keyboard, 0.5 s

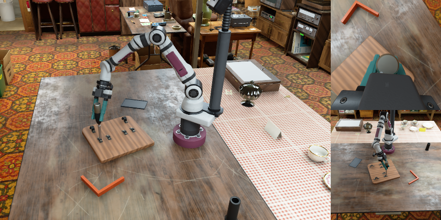R -294 767 1162, -18 87 -46, -94 -1 35, 32. Camera 932, 2 52 85, 100 -3 0

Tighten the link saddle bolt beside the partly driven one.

> a9 r11 w15 x32
